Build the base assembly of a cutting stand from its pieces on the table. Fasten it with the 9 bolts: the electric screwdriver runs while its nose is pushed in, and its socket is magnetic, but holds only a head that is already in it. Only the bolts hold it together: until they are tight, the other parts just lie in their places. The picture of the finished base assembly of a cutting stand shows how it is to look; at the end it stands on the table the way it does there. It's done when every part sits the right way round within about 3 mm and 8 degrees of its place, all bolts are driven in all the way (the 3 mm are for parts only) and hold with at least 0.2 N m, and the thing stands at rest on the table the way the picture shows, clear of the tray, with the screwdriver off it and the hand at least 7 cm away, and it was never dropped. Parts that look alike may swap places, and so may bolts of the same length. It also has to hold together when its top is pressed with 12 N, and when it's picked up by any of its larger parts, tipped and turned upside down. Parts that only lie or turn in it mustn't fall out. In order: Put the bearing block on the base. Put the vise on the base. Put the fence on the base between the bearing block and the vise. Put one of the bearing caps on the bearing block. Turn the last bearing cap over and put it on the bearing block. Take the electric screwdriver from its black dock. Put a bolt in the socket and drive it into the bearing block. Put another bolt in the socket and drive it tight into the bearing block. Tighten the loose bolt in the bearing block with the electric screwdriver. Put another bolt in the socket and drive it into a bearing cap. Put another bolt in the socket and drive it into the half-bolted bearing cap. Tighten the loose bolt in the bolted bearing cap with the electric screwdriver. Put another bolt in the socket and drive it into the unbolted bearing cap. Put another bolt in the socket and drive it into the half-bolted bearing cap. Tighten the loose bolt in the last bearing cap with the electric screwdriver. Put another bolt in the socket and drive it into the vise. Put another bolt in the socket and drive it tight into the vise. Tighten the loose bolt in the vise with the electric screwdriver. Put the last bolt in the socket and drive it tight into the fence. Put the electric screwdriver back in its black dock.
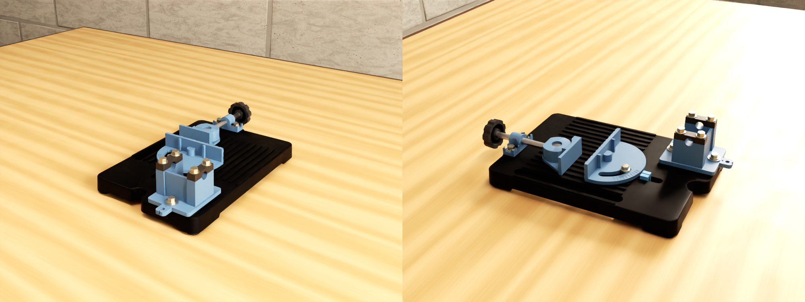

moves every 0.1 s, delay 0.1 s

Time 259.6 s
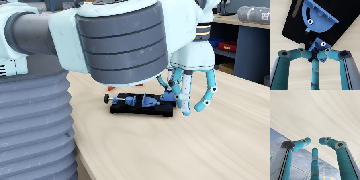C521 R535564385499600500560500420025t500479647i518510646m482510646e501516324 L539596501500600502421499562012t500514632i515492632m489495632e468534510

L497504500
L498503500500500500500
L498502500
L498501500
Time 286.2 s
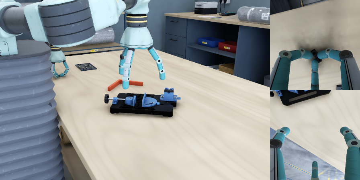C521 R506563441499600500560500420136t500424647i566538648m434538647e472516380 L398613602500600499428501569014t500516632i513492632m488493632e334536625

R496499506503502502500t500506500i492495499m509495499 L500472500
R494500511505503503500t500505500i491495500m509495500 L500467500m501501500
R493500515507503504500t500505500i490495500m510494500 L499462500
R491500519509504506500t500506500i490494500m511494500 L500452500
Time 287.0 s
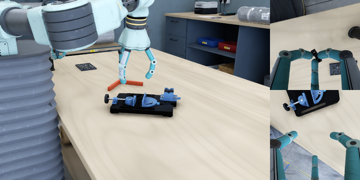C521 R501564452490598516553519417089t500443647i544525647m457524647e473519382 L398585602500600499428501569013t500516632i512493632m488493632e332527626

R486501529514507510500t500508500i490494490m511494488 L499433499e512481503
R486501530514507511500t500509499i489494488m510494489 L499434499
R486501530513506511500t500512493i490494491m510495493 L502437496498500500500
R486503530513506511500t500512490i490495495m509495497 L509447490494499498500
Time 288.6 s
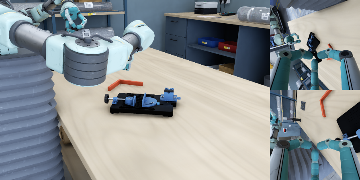C521 R482567498456551574497581442011t500483630i511506629m489506629e477541391 L438544563535562430436571530013t500516632i512493631m489493632e359541626

R486502531511503514500 L546503454470498488500
R486502531511503514500 L546503454471498488500
R486502530511503513500e500528520 L543506456472498489500
R487502528510502513500 L536512463476498491500
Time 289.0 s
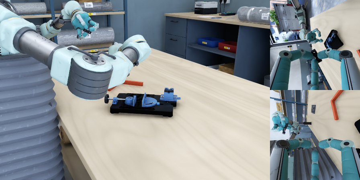C521 R477568510451532581480586454022t500481633i517510632m483510633e478551398 L455543546543527414447585500013t500516632i512493631m489493632e371561617

R488502526509501512500 L527522472482499493500
R489501522508501510500 L516535483489499495500
R491501519507501508500 L508545491
R492500514505501506500 L502548496
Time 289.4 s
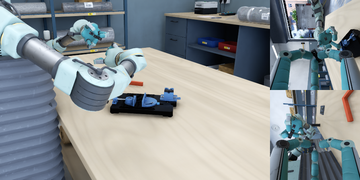C521 R473568521449513585465587465023t500480633i517510633m483510633e477562406 L467552534546500411455587477013t500516632i512493631m489493631e376582601

R494500509503501504500 L499541498
R496499505502500502500 L498529499500500500500
R498499502501500501500 L499516500
L499506500
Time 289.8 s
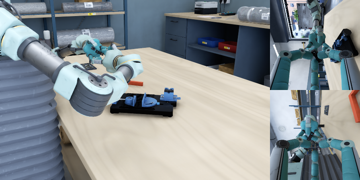C521 R471568524449508586461586469023t500480633i517510633m483510633e476565408 L467565534546499411456587476013t500516632i512493631m489493631e373586597

hold
hold
hold
hold
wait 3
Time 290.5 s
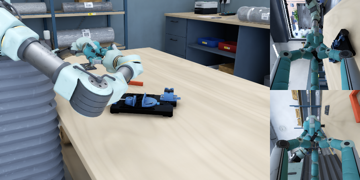C521 R471568524449507586460586469023t500480633i517510633m483510633e476566408 L467567534546499411456587476013t500516632i512493631m489493631e373587597

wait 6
R498499501
R497499503
R494499508499500500500
R490499515498499499500
R487499520498499499500
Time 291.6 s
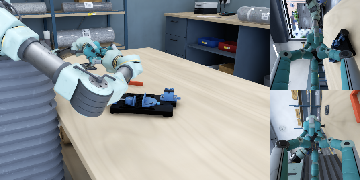C521 R470569526449507586460586469023t500480633i517510633m483510633e476566409 L467567534546499411456587476013t500516632i512493631m489493631e373587597

R487500520
R489500517499500500500
R492500512
R494500508
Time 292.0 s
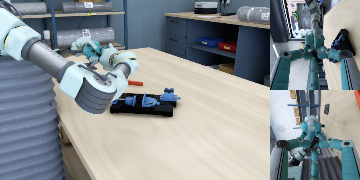C521 R466569533448510585461586467023t500480633i517510633m483510633e478566415 L467567534546499411456587476013t500516632i512493631m489493631e373587597

L499499499
R497499502t500499501
hold
Rt500504501i496497500m505497500 Lm499500501
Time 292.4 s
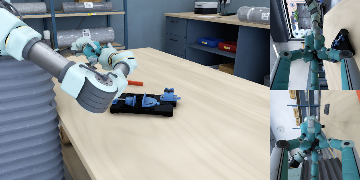C521 R465569534448510585461586467022t500481631i517510633m483510633e478567416 L467567534546499411456587476012t500516632i512493631m489493630e373587597

hold
Ri496497500
Rt500503501i495497499m505497499 Lt500498499m499500502
Rt500498501i495497499m501499499
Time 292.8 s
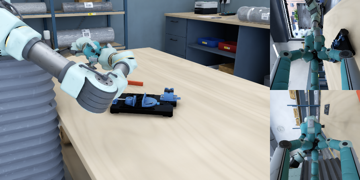C521 R465569535448510585461586467015t500485631i514508633m486508633e478567416 L467567534546499411456587476012t500516632i512493631m489493630e373587597

Ri495497499
Ri495496499
Ri495496499 Lt500498500m500501501
Ri495496499
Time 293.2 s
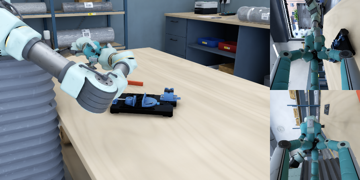C521 R465569534448510585461586467012t500484631i511507633m488507633e478567416 L467567534546499411456587476012t500516632i512493631m489493630e373587597

Ri495496499
Ri495496499
Ri498498498m501500500
Rt500501500i497497497m502499499
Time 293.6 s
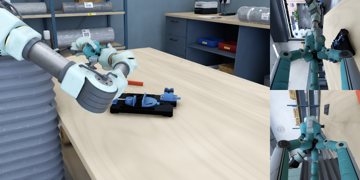C521 R465569534449510585461586467011t500483632i509506634m488507632e478567416 L467567534546499411456586476012t500515632i512492631m490492631e373587597

hold
Rt500502500m502499499
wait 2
Rt500501500 Lt500499500m500501500
Lt500500499i499500500m501500500
Lt500502500i501499500m499499500
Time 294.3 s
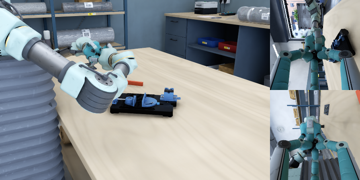C521 R465569534449510585461586467010t500484632i509506634m489507632e478567416 L467567534546499411456586476012t500515632i512492631m490492631e373587597

Lt500503500i503498500m497498500
Lt500504501i504498500m496498501
Lt500504501
Lt500504502m496498502
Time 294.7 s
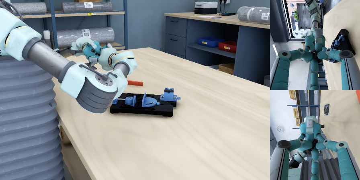C521 R465569535449510585461586467010t500484632i509506634m490507632e478567416 L467567534546499411456586476015t500516631i514491631m489492629e373587597

Lt500504502
L499500500t500505502m496498502
L497500504
Ri496496498 L494500509t500505503m499500501
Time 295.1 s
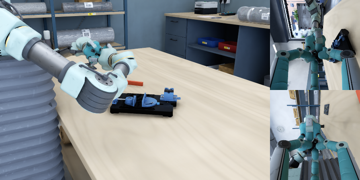C521 R465570535448510585461586466010t500484632i508507633m490507632e478567416 L467567534546499411456587476020t500518631i516490632m485490631e373587597

Ri496496497 L491500516m501500500
Rt500502500 L487500522
Ri494497495m501499500 L485499528
Ri497497498 L485499525t500498499i501500501m499500501e486496507
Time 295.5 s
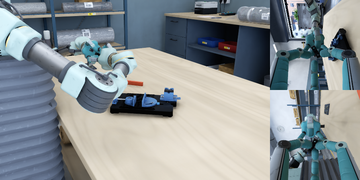C521 R465569535448510585461586467009t500484633i507506633m490506632e478567416 L464567540546499411456587476023t500523634i516490632m485490631e369586599

Ri499497499 L489499519m498500501
Rt500503498 L493499511t500498499
Rm500499499 Li501500500
Ri500497499 Li501500500
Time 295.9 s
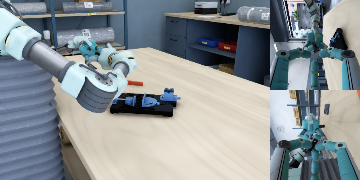C521 R465569535448510585461586466008t500484633i506506633m490506632e478567416 L460567547546499411456587476023t500521633i516490632m484490632e365584601

Lm499500501
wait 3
Rm500498500
hold
hold
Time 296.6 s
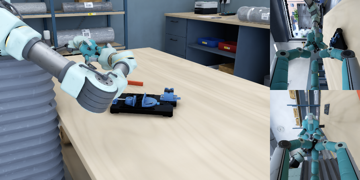C521 R465569535448510585461586466008t500484633i506506633m490506631e478567416 L460567547546499411456587476024t500521633i517490632m483490633e364584602

hold
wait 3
R500499499499500499500 L499497499
R502499498498501498500 L499494500
R509500496495501497500 L499486500
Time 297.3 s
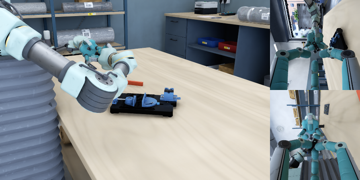C521 R465569535449511585462586466008t500484633i506506633m490506632e479566416 L460567547546499411456587476024t500521633i517490632m483490633e365584602

R519501492490502494500 L499473500
R531503489484503491500 L499461500
R542505486478504487500 L498451501501500499500
R550507483474505485500 L496451504506500495500
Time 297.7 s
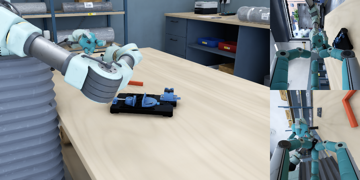C521 R473571532452526584467583455008t500484633i506506633m490506632e482559415 L460557547546499411456587476024t500521633i517490632m483490633e366581604

R555507481472505484500 L492459511514501488500
R556507481471505483500 L486472519524503479500
R556507482471506483500i499497498m501499499 L481484527534505470500
R555508482471506483500 L477491533542509464500
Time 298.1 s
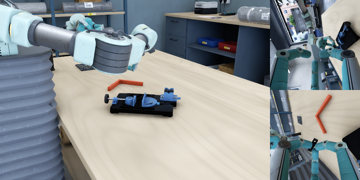C521 R494575525466562571479568430008t500484633i506506633m490506632e489540416 L457544552545510411472596496024t500521633i517490632m483490633e368571612

R555508482471506483500 L475495537545513461500e487460523
R555508481471506482500 L474496538546517461500
R555508481471506482500 L474496538546522462500
R554509481471506482500 L474496537546526464500
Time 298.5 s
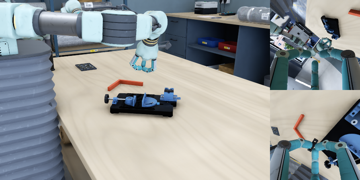C521 R515580518486588545484543411007t500484633i506505632m491506631e493525425 L448544565542537417522584549024t500520633i517490632m483490633e363557620

R553508483472506483500 L474496536545530466500
R547508485475505484500 L474496535544534468500
R538507489480504487500 L474496535542538470500
R526509492486502491500 L474496535541542472500
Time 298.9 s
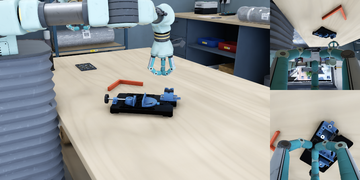C521 R534583511507599514483515403007t500484633i506505632m491506631e495515440 L439544580534564431571530564024t500520633i517490632m483490633e357541626

R514514495492501495500 L475497535540545475500
R506518497496501497500 L476497535538547479500
R501517498 L477497534536548483500
R500512499 L476497534533550486500
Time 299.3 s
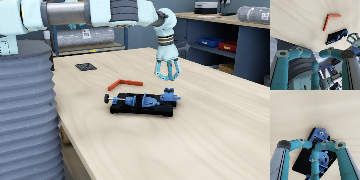C521 R540589509514599504482506402007t500484633i506505632m491506631e494516448 L430544594524584452597482517024t500520633i517490632m483490633e354528628

R499507499 L475498534531552489500
R498505499 L475498534529554493500
R498503499 L476498533528554496500
R499503499 L478499532525553499500
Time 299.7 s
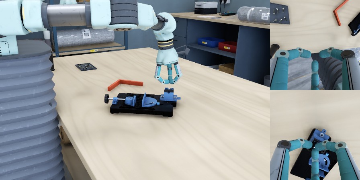C521 R540592509514599503482506402007t500484633i506505632m491506631e494518448 L420544607512596475582476448024t500520633i517490632m483490633e350518628

R500503499 L481503528521549502500
L484509523517541504500
R499501500 L489522515512528504500
L494534508507516502500
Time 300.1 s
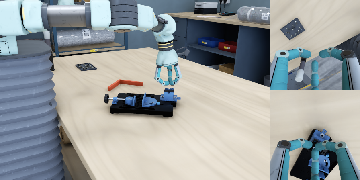C521 R540593509514599504482506402007t500484633i506505632m491506631e494519448 L414546618501600496539496408024t500520633i517490632m483490633e347511628

L497541502
L499540499
L499529498
L499517498500500500500
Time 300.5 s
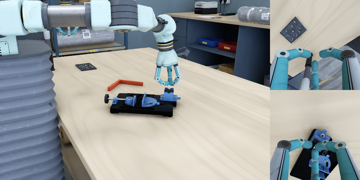C521 R540593510514599504482506402007t500484633i506505632m491506631e494519449 L413561620500600500531500405024t500520633i517490632m483490633e344516628

hold
L500501498
hold
hold
hold
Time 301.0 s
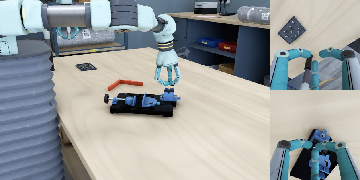C521 R540593510514599504482506402007t500484633i506505632m491506631e494519449 L413564620500600500531500405024t500520633i517490632m483490633e344518628

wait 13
R499499498501499501500
R499500497504498502500
R500502496507496504500
R500504496
R500505497504498502500
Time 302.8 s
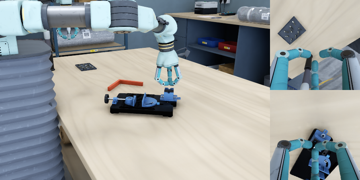C521 R540594509512599508484510402007t500484633i506505632m491506631e494520447 L413564620500600500531500405024t500520633i517490632m483490633e344518628

R499504499
R499503499
R499502499
R499501499
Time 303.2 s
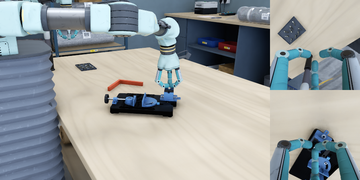C521 R540596509510599511486513402007t500484633i506505632m491506631e495522445 L413564620500600500531500405024t500520633i517490632m483490633e344518628

R499502499
R499502499
hold
Ri499497499
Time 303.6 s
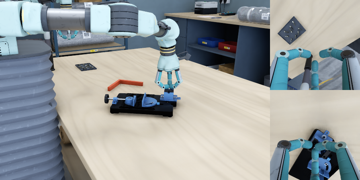C521 R540597509510599511486513402007t500484633i506505632m491506631e495523445 L413564620500600500531500405024t500520633i517490632m483490633e344518628

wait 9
Ri498498499
Rt500502499i499498499
Rt500501500i499499500
Rt500499500i501500500m499500500
Rt500498500i502501500m498501500
Rt500496500i503502500m497502500
Rt500495500i504503500m496503500
Ri511506501m495503501
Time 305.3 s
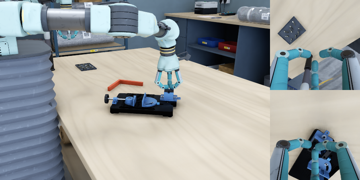C521 R540597509510599511486513402011t500481633i507506631m489507631e495523445 L413564620500600500531500405024t500520633i517490632m483490633e344518628

Rt500499500m495502501
Rt500501500i508503501
Rm498501501
hold
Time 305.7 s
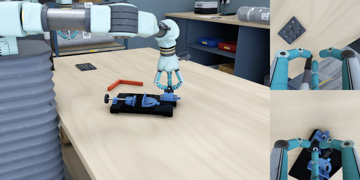C521 R540597509510599511486513402023t500480633i517510632m484509632e495523445 L413564620500600500531500405024t500520633i517490632m483490633e344518628

R499496498
R499493498m499500500
R499488498
R499485499
R499480499
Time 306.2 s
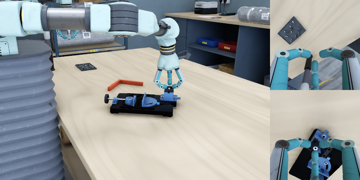C521 R540595509510599511486513402024t500480633i517510632m483510632e495521445 L413564620500600500531500405024t500520633i517490632m483490633e344518628

R499476499
R499477499
R499482498
R499489498
